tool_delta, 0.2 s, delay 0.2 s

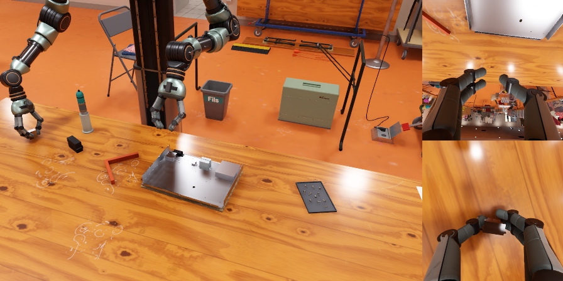R -740 800 1195, 24 93 -29, -54 -11 -83, 20, tips 0 -20 144, 12 13 144, -12 21 147. L -136 576 915, -18 82 -54, 95 0 -32, 22, tips 0 20 146, 12 -19 147, -12 -19 146. Base. Camera 827, 1 57 82, 100 -2 0

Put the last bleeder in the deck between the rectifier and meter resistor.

R515504465500500500485t500506499i500499500m500490497 L497477510503510461526t500513500i500487500m500486500 B500500500
